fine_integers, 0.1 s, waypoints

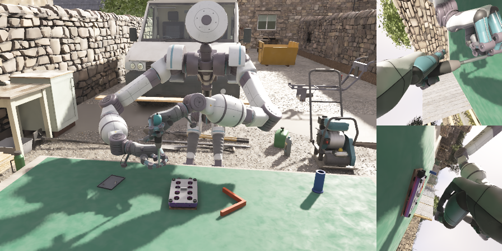R 842 -137 126, 81 57 -15, -56 82 12, 0, tips 26 49 133, 28 65 135, 9 55 82. L 905 -146 273, 90 -13 -41, 13 99 -3, 0, tips 84 -119 98, 30 -39 90, 7 -40 73. Base. Camera 1922 126 689, -94 -12 -33, -13 99 0
84168,-13742,12567,-4303,16948,5398,0,2597,4903,13341,2777,6490,13544,871,5487,8183,90495,-14637,27286,1087,19902,-1171,0,8406,-11860,9751,3035,-3871,8996,720,-4036,7284,0,0,0

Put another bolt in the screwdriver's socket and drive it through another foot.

84193,-13726,12697,-4389,17015,5357,0,2458,5295,13128,2813,6253,13362,871,5488,8174,90509,-14639,26616,1092,19906,-1163,0,8294,-11830,9779,3110,-3876,8250,716,-4476,7199,6,1,-2
